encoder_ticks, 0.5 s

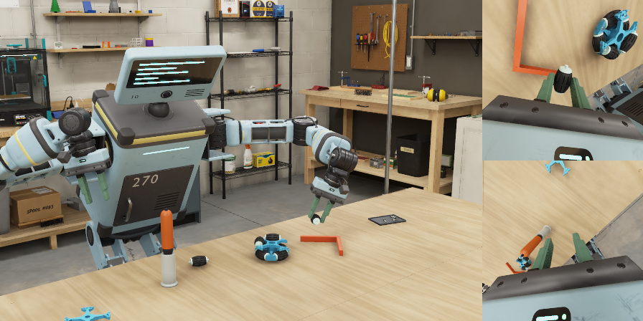R joints 103 75 -40 127 -75 106 97, 392 -337 272, 16 15 -97, -67 -71 -22, 39. L joints 123 64 -101 88 -66 87 -12, 487 375 96, -23 -32 -92, -51 -76 40, 32. Torso joints 359. Base. Camera 1826 -922 707, -78 58 -22, 60 80 -1
3222,2901,1587,3492,1192,3250,3149,39,3449,2777,900,3053,1297,3033,1909,32,359,0,0,2048

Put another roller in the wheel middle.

3222,2901,1588,3493,1192,3250,3150,39,3426,2628,929,3078,1289,3005,1999,0,359,0,0,2048
